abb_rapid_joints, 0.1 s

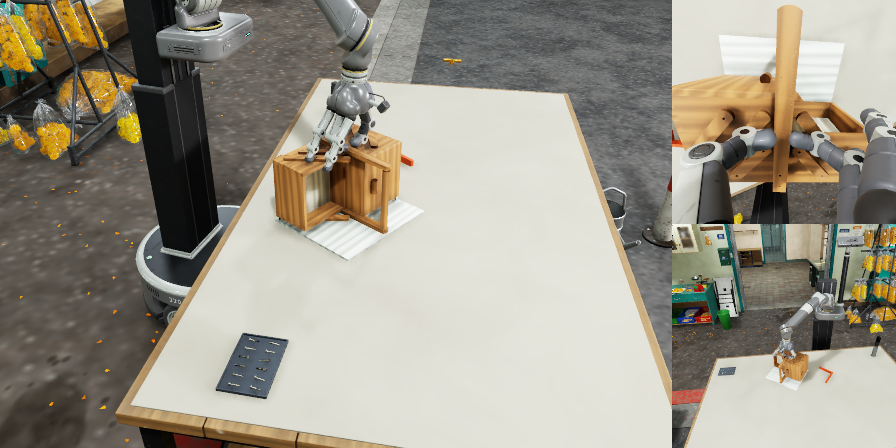R joints 18 63 -29 55 1 82 48, 670 -378 196, -6 -2 -100, -40 -92 4, 14, tips 0 -21 158, 30 105 171, 0 16 160, -30 105 171. Torso joints 818. Base. Camera 1094 -1647 855, -28 79 -55, 94 34 0
MoveAbsJ [17.7,63.0,-29.0,54.9,1.1,82.5,48.1], vmax, fine, tool0;
g_MoveTo 14.2;
Set_thumb [0.0,-21.4,158.0];
Set_index [30.3,105.4,170.8];
Set_middle [0.0,16.2,159.8];
Set_ring [-30.3,105.3,171.0];
Set_torso [817.8];
Set_base [0.0,0.0,0.0];

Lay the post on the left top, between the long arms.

MoveAbsJ [16.7,61.5,-29.1,58.9,3.0,77.1,49.6], vmax, fine, tool0;
g_MoveTo 0.4;
Set_thumb [0.0,-19.5,156.6];
Set_index [30.3,105.8,170.6];
Set_middle [0.0,12.1,157.8];
Set_ring [-30.3,105.5,170.6];
